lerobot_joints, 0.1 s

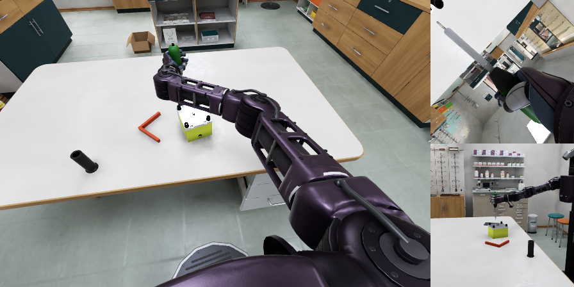R joints 72 13 -77 64 -11 -66 -5, 736 -109 1057, 59 -80 -10, 80 59 -10, 0, tips 12 37 99, 17 37 103, 5 27 99, -10 38 102, -24 41 90. Torso joints 685. Base. Head -18 54. Camera 122 -24 1396, 56 -18 -81, -31 -95 0
{"j1.pos": 72.1, "j2.pos": 12.8, "j3.pos": -76.6, "j4.pos": 63.9, "j5.pos": -10.9, "j6.pos": -66.1, "j7.pos": -5.1, "grip.pos": 0, "thumb_x.pos": 11.7, "thumb_y.pos": 37.5, "thumb_z.pos": 99.4, "index_x.pos": 17.3, "index_y.pos": 36.7, "index_z.pos": 102.9, "middle_x.pos": 4.8, "middle_y.pos": 27.4, "middle_z.pos": 99.0, "ring_x.pos": -10.1, "ring_y.pos": 38.2, "ring_z.pos": 102.2, "little_x.pos": -24.4, "little_y.pos": 40.7, "little_z.pos": 90.5, "t1.pos": 684.5, "forward.pos": 0.0, "left.pos": 0.0, "turn_left.pos": 0.0, "pan.pos": -18.1, "tilt.pos": 53.9}

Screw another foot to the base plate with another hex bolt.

{"j1.pos": 72.1, "j2.pos": 13.0, "j3.pos": -76.4, "j4.pos": 64.2, "j5.pos": -10.6, "j6.pos": -66.2, "j7.pos": -5.3, "grip.pos": 0, "thumb_x.pos": 18.4, "thumb_y.pos": 61.4, "thumb_z.pos": 86.7, "index_x.pos": 14.5, "index_y.pos": 9.1, "index_z.pos": 81.9, "middle_x.pos": 5.4, "middle_y.pos": 25.8, "middle_z.pos": 97.5, "ring_x.pos": -10.1, "ring_y.pos": 38.8, "ring_z.pos": 102.2, "little_x.pos": -25.5, "little_y.pos": 37.7, "little_z.pos": 89.6, "t1.pos": 684.7, "forward.pos": 11.1, "left.pos": 55.3, "turn_left.pos": -4.3, "pan.pos": -18.1, "tilt.pos": 53.9}
